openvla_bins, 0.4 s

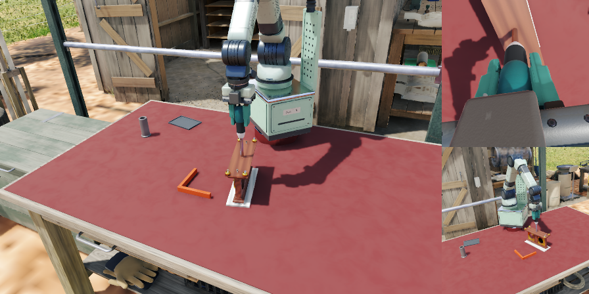R 64 -86 1126, 8 86 50, -92 -13 36, 34. Camera 760, -7 -86 -50

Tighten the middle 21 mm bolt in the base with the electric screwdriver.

128 129 129 128 128 128 65
